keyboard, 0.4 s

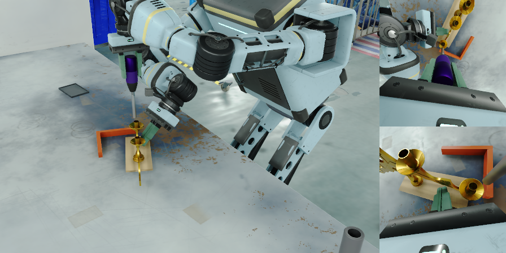R -143 661 1107, -59 69 -41, -57 1 82, 0. L -174 459 1169, 2 100 -2, -92 1 -39, 36. Base. Camera 1442, 0 48 88, 100 -1 0

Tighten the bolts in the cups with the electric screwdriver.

R> z5 L> x36
